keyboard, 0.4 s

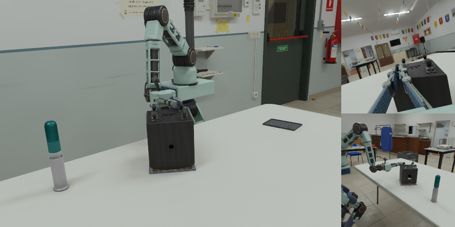R 9 265 1025, 35 -8 -93, -94 0 -35, 6. Base. Camera 1216, -1 28 96, 100 5 0

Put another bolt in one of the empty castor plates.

> f4 x1
